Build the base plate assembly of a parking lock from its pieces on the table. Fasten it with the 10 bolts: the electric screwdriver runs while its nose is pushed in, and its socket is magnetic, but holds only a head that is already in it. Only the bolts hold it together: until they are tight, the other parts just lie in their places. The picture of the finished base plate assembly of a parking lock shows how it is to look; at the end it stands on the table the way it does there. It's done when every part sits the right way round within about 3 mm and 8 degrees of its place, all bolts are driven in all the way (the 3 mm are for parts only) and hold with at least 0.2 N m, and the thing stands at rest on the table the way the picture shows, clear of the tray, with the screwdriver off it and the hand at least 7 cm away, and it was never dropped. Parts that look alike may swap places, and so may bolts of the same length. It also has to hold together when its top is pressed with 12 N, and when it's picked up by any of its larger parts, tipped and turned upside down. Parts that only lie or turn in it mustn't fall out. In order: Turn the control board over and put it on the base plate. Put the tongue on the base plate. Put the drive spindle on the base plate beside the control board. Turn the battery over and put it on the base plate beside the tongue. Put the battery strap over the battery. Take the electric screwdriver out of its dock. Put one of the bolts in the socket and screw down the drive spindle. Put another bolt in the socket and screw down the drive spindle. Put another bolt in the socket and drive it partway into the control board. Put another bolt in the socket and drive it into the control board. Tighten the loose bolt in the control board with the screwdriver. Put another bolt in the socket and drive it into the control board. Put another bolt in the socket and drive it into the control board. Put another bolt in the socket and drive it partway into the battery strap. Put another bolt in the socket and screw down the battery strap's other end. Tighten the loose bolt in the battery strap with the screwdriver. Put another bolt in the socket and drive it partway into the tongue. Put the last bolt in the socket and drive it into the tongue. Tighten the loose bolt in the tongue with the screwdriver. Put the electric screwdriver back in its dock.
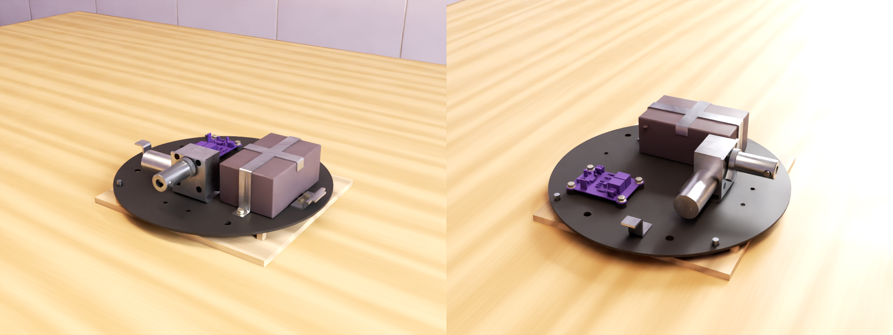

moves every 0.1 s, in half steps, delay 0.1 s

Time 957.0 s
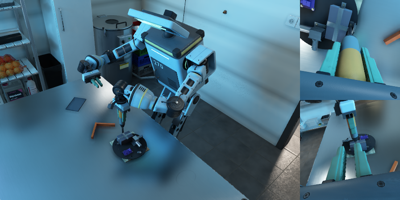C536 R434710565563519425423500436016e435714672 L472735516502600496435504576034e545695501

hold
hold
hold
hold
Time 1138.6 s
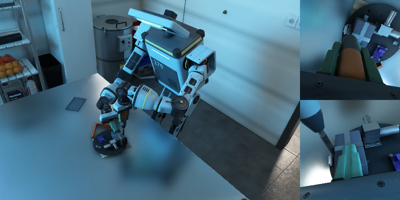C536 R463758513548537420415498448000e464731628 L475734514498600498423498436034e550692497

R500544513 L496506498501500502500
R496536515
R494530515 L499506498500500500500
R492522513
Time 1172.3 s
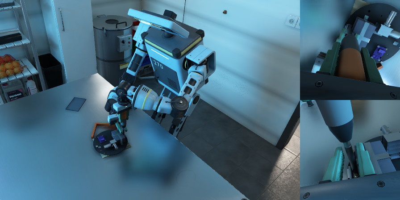C536 R476756512547524415413498451023e473737632 L475734513499600499423499436034e550692497

hold
hold
hold
hold
hold
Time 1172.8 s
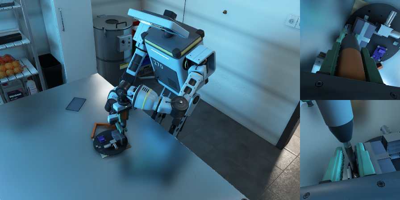C536 R476756512547524415413498451023e473737632 L475734513499600498423498436034e550692497

hold
hold
hold
hold
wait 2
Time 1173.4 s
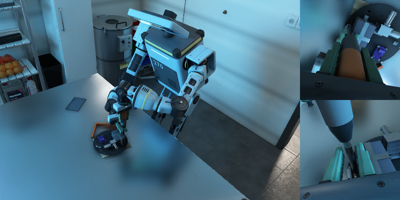C536 R476755512547524415413498451023e473737632 L475734513499600499423498436034e550692497

hold
hold
hold
hold
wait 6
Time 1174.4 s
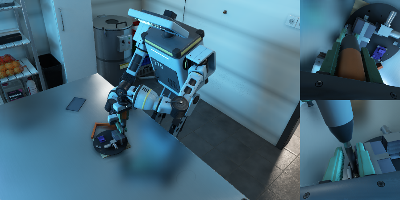C536 R476755512547524415413498451023e473737632 L475734513499600499423499436034e550692497

hold
hold
hold
hold
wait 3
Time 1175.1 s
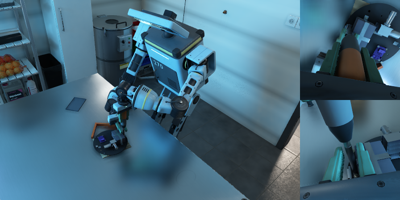C536 R476755512547524415413498451023e473737632 L475734513499600499423499436034e550692497

hold
hold
hold
hold
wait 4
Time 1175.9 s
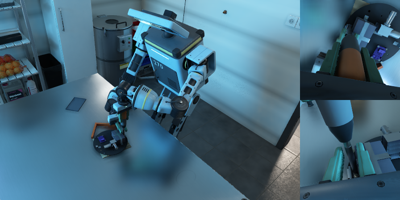C536 R476755512547524415413498451023e473737632 L475734513499600499423498436034e550692497

hold
hold
hold
hold
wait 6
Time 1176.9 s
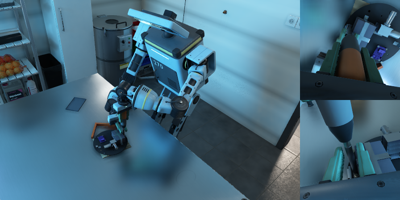C536 R476755512547524415413498451023e473737632 L475734513499600499423498436034e550692497

L499500498
R499500498500500500478 L499498498
hold
hold
hold
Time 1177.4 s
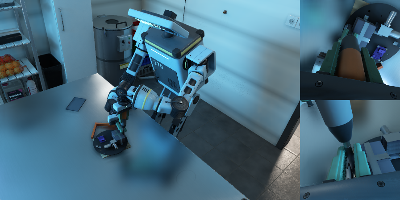C536 R476756511547524415413498451014e473737631 L475734513499600499423499436034e550692497

hold
hold
hold
hold
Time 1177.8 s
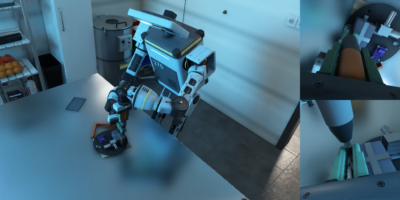C536 R476756511548524415413498451011e473737631 L475734513499600499423499436034e550692497

hold
hold
hold
hold
